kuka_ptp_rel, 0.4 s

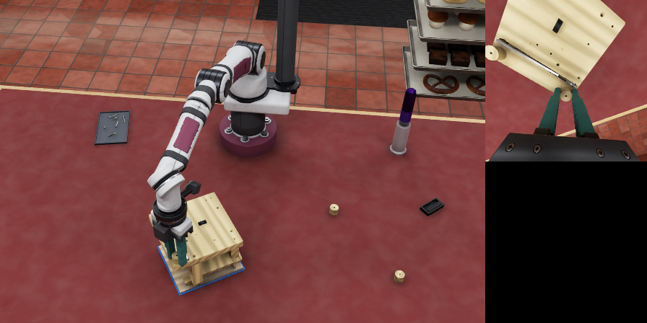R joints 9 63 38 -28 95 -8, 554 -90 135, 0 0 -100, 50 87 0, 22. Camera 1340 169 1224, -71 -10 -70, -13 99 -1

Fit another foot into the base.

PTP_REL {A1 -0.04, A2 -0.12, A3 0.22, A4 0.04, A5 -0.16, A6 0.60}
GRIP(35.7)
